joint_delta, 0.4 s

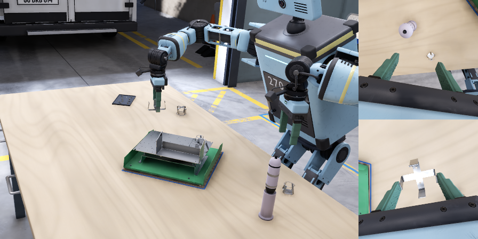R joints 120 71 -111 100 -90 75 44, 464 -438 878, -1 1 -100, -26 -96 0, 76. L joints 129 73 -91 127 101 -98 35, 378 331 1032, -1 0 -100, -34 -94 0, 79. Torso joints 429. Base. Camera 1233 1178 1546, -45 -81 -39, -89 46 6

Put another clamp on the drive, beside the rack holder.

R493360518446532504218494 L498500499500499502499500 T501 B500500500
